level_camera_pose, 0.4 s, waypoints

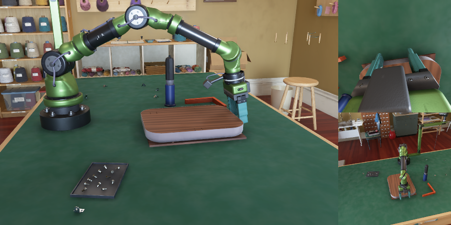R 231 342 986, 17 98 3, 18 0 -98, 70. Camera 375, 0 32 95, 100 1 0
R558586496517598503518500402070

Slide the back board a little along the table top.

R557585496517599503518500402070
